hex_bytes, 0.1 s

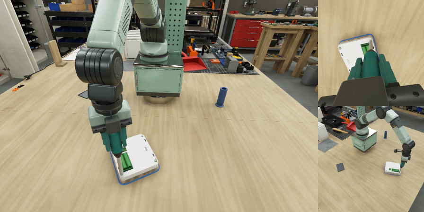R -114 350 321, 1 100 0, -92 1 -39, 34. Camera 534, 1 57 82, 100 -2 0

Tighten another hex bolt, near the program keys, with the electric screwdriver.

7FD80580B800800800FFF
